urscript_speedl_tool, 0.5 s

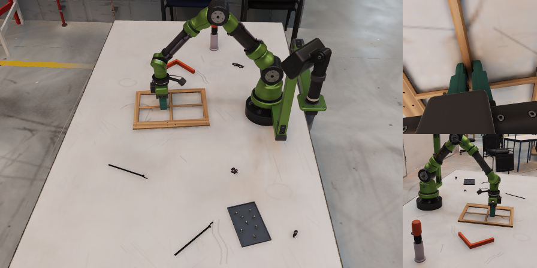R -167 1030 1255, 0 100 0, -7 0 100, 12. Camera 1043, 0 69 72, 100 1 0

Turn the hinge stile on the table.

speedl(in_tool([-0.026, 0.001, -0.001, 0.00, -0.01, 0.67]), a=5)
rq_move(255)
